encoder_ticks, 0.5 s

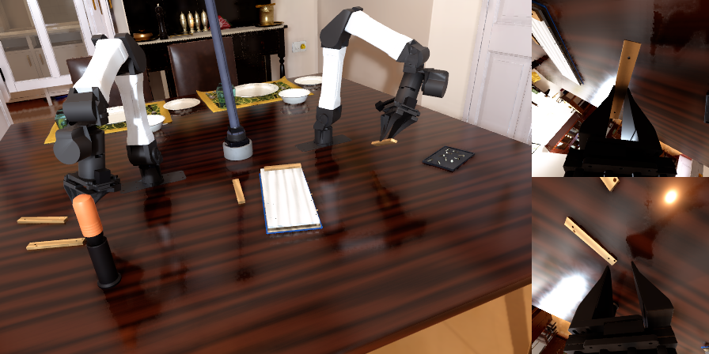R joints -27 -6 122 54 99 -62, 263 -478 78, 8 -22 -97, -55 80 -23, 35. L joints -33 5 111 68 52 -52, 308 370 87, 29 -54 -79, 37 82 -43, 18. Camera 1188 -324 542, -84 29 -46, 36 93 -7
1740,1983,3433,2660,3177,1341,35,1672,2105,3311,2821,2644,1460,18

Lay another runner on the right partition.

1554,1974,3528,2600,3242,909,35,1981,2139,3272,2806,2777,1459,13
